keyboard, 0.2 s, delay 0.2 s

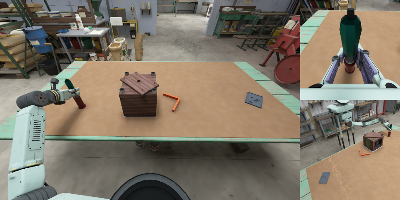R -466 435 540, 0 50 86, 100 0 0, 29. Base. Head 0 43. Camera 564, 0 68 73, 100 0 0

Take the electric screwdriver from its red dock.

> a1 r32 w1 x29
